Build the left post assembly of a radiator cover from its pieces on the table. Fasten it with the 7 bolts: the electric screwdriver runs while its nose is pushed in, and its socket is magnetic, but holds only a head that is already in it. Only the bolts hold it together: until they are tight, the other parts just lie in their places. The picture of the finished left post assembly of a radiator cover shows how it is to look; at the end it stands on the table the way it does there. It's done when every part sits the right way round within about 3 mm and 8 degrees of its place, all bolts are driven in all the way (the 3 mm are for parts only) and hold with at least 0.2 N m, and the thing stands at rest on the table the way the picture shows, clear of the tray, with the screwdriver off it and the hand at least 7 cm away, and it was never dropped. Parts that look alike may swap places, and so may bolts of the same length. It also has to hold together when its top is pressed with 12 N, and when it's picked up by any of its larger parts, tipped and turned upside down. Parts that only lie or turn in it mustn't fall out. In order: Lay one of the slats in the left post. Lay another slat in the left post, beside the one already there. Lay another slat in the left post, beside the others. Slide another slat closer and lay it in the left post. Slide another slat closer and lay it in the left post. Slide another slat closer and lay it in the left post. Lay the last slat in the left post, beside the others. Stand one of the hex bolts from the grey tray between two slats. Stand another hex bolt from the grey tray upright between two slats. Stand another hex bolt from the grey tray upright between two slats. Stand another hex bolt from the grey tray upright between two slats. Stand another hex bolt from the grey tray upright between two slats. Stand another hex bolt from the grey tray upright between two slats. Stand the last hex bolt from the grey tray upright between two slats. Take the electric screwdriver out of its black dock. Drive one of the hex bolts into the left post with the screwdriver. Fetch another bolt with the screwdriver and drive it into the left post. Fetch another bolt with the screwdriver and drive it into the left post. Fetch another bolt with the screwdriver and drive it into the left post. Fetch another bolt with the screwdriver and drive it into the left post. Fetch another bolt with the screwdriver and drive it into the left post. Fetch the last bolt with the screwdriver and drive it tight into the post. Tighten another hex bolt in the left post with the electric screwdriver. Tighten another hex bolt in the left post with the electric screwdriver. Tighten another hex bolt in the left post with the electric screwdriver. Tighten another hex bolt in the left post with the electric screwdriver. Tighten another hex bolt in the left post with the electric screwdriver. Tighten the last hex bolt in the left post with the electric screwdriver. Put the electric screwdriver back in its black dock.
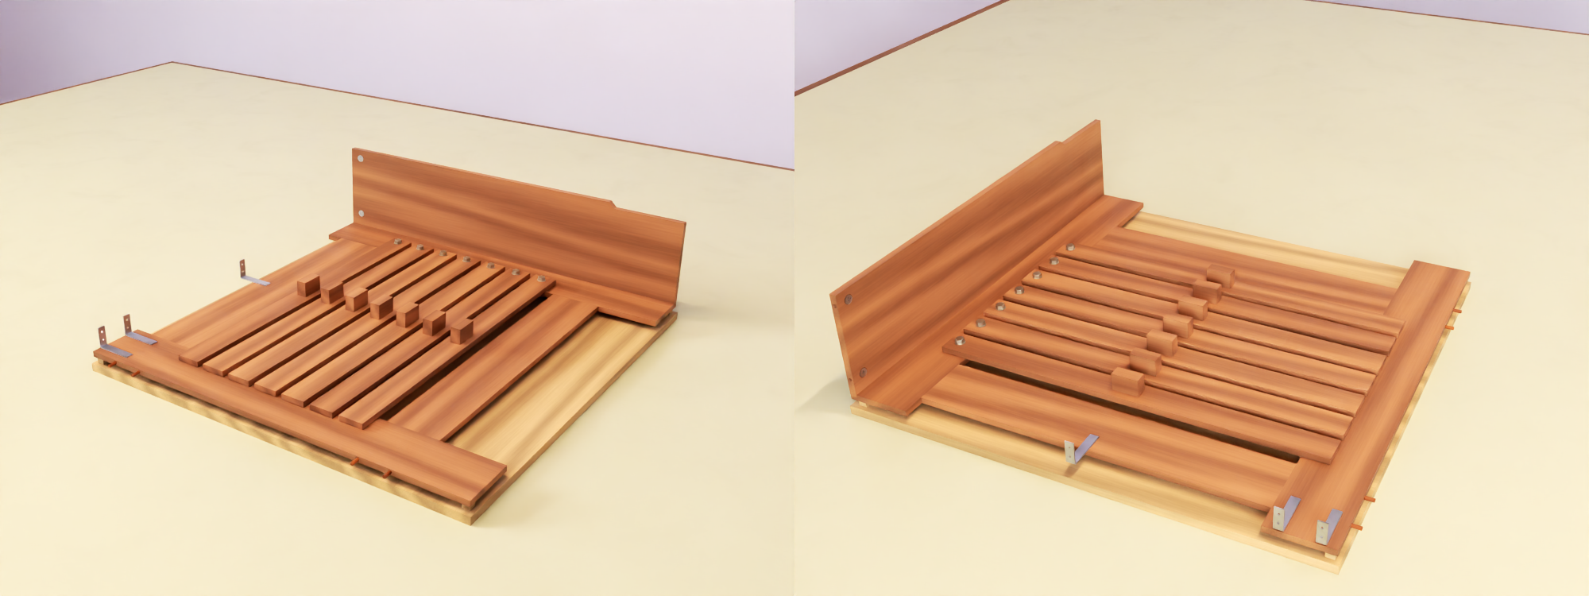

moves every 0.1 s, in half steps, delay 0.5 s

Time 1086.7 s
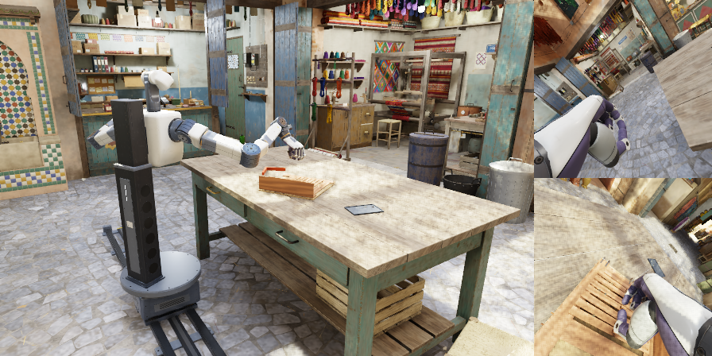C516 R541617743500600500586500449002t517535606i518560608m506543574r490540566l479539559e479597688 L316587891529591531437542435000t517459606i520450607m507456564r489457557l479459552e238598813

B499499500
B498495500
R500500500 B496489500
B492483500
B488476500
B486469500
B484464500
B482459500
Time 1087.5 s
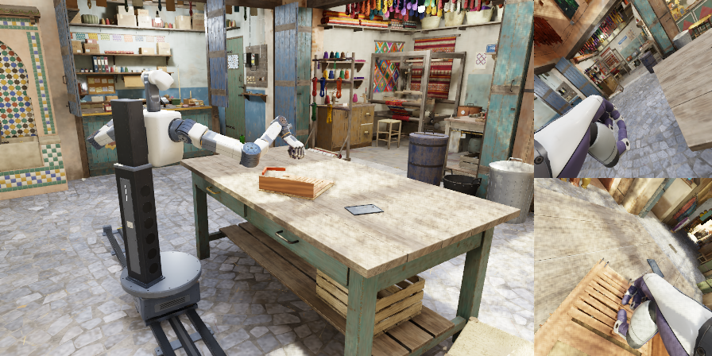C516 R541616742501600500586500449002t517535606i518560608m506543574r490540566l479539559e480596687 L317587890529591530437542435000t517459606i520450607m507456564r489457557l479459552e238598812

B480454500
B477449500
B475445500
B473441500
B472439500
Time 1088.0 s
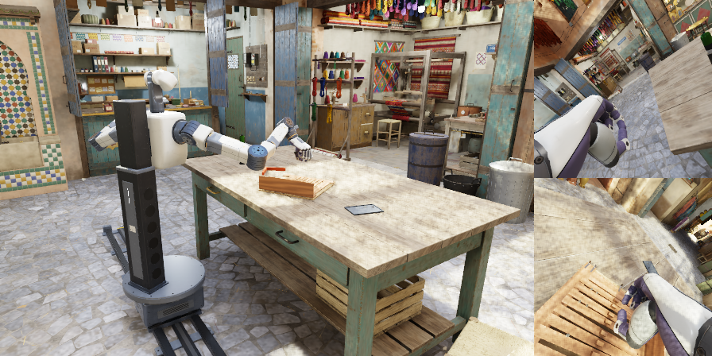C516 R550616728500600500586500449002t517535606i518560608m506543574r490540566l479539559e487596674 L326587875529591531437542435000t517459606i520450607m507456564r489457557l479459552e246598799

B472436500
B471435500
B470435500
B470434500
B471435500
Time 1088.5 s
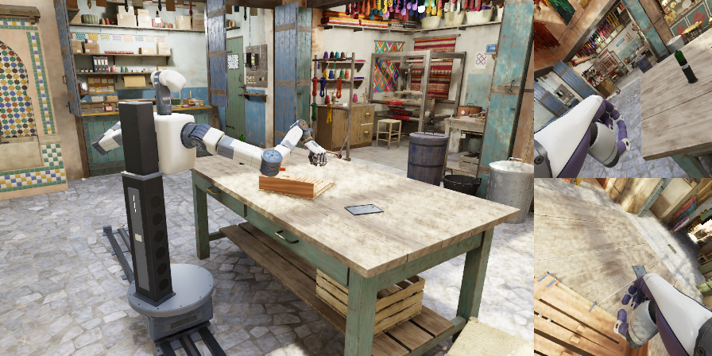C516 R567616700500600500586500449002t517535606i518560608m506543574r490540566l479539559e504596648 L343587848529591531437542435000t517459606i520450607m507456564r489457557l479459552e262598773

B471435500
B471436500
B472438500
B474441500
B476446500
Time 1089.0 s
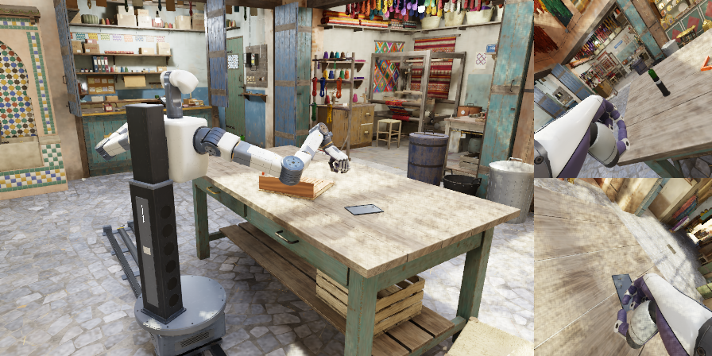C516 R588616667500600500586500449002t517535606i518560608m506543574r490540566l479539559e524596615 L363587815529591531437542435000t517459606i520450607m507456564r489457557l479459552e283598740

B477450500
B479453500
B481458500
B483464500
B486469500
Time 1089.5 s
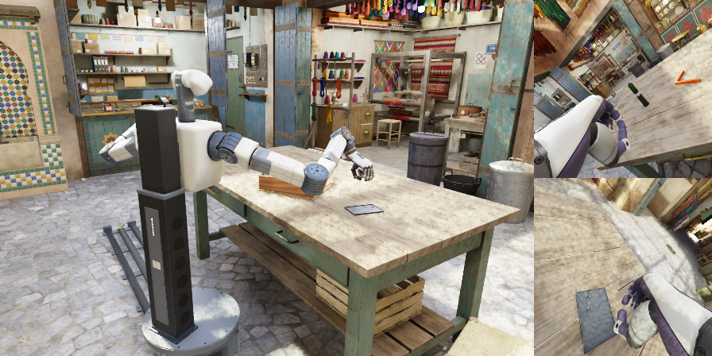C516 R607616636500600501586500449002t517535606i518560608m506543574r490540566l479539559e544596584 L383587783529591531437542435000t517459606i520450607m507456564r489457557l479459552e302598708

B489475500
B492482500
B495488500
hold
hold
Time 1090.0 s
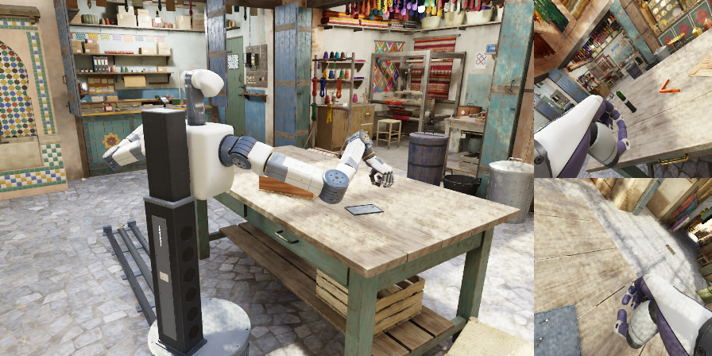C516 R620616614500600501586500449002t517535606i518560608m506543574r490540566l479539559e557596561 L396587762529591531437542435000t517459606i520450607m507456564r489457557l479459552e316598686

hold
hold
hold
hold
hold
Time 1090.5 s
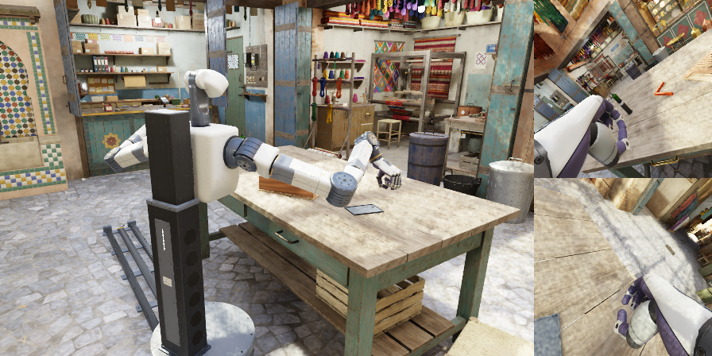C516 R624616608500600500586500449002t517535606i518560608m506543574r490540566l479539559e563596553 L400587755529591531437542435000t517459606i520450607m507456564r489457557l479459552e321598677

hold
hold
hold
hold
hold
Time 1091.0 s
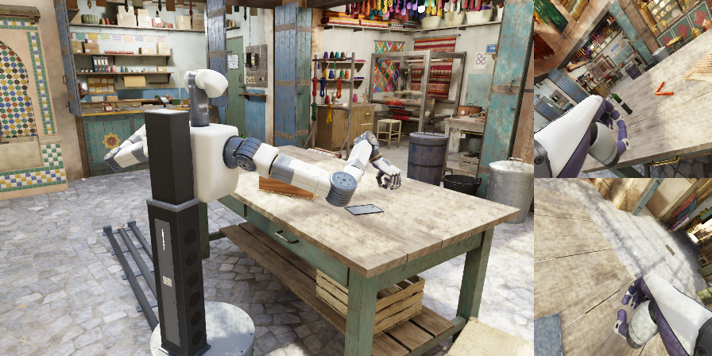C516 R624616608500600500586500449002t517535606i518560608m506543574r490540566l479539559e563596553 L400587756529591531437542435000t517459606i520450607m507456564r489457557l479459552e321598678

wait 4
R500502502500496500500
R498502506500492500500
R495504512500484498500
R493508520500476498500
R491510526500470498500
R491512528502466498500
R491510528502464498500
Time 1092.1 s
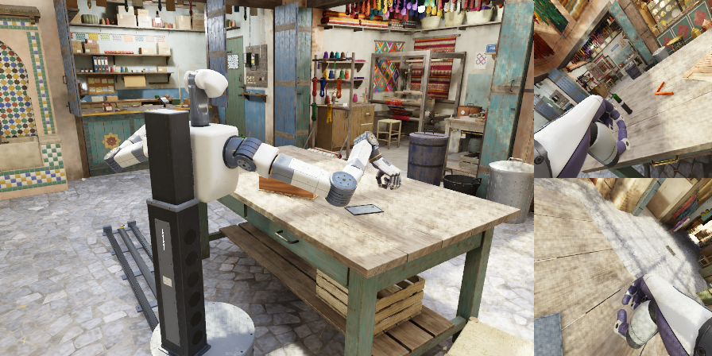C516 R624616609500600500587500451002t517535606i518560608m506543574r490540566l479539559e563596553 L400587756529591531437542435000t517459606i520450607m507456564r489457557l479459552e321598678

R491510528500464498500
R491510528500464498500
R491512528502464498500
R491512528502464498500
R491512528502464498500i500499500
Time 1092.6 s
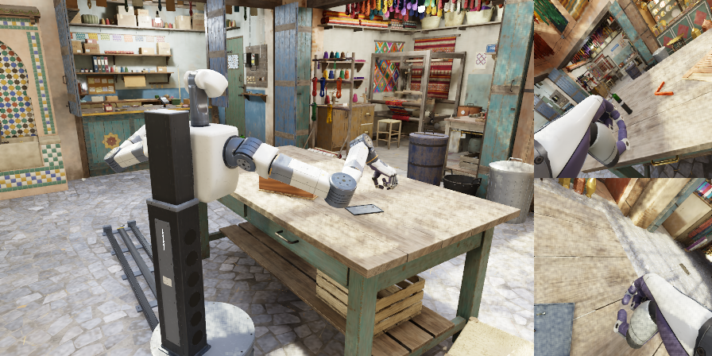C516 R622619614502600501596498473002t517535606i518560608m506543574r490540566l479539559e562596550 L400587756529591531437542435000t517459606i520450607m507456564r489457557l479459552e321598678

R491510528502464498500
R491510528502464498500
R493510530502464496500
R491512528500464496500
R491512528500464498500
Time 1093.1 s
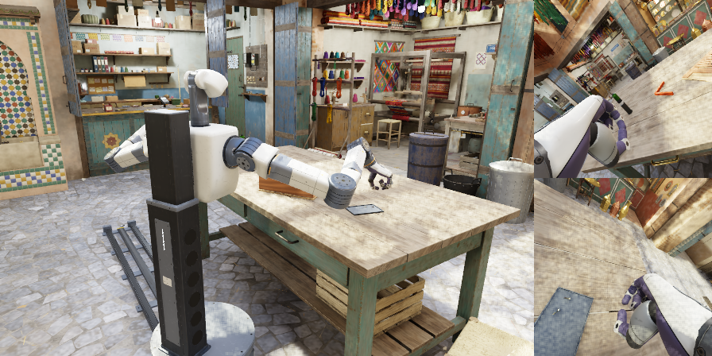C516 R620622622503600502600497505002t517535606i518560608m506543574r490540566l479539559e560596546 L400587756529591531437542435000t517459606i520450607m507456564r489457557l479459552e321598678

R491514526502464498500
R491514528502464498500
R491512528502464498500
R491510530502464498500
R491512528502464498500
